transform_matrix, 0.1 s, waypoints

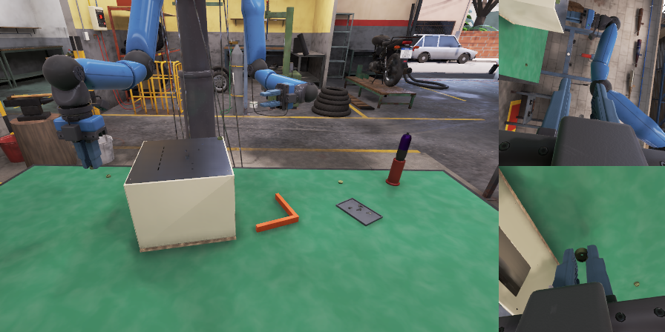R 469 -539 188, 0 0 -100, -56 -83 0, 15. L 429 42 278, 0 -100 -1, 0 -1 100, 28. Base. Camera 1193 -514 492, -75 48 -46, 54 84 1
right matrix: 0.829 -0.559 -0.003 0.469 -0.559 -0.829 0.002 -0.539 -0.003 0.000 -1.000 0.188; gripper: 0.015
left matrix: 1.000 -0.004 0.004 0.429 0.004 -0.012 -1.000 0.042 0.004 1.000 -0.012 0.278; gripper: 0.028
base: 0.000 0.000 0.000

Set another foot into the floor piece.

right matrix: 0.832 -0.555 -0.001 0.545 -0.555 -0.832 0.006 -0.506 -0.004 -0.004 -1.000 0.225; gripper: 0.011
left matrix: 1.000 -0.006 0.004 0.429 0.004 -0.011 -1.000 0.042 0.007 1.000 -0.011 0.277
base: 0.001 0.000 -0.001
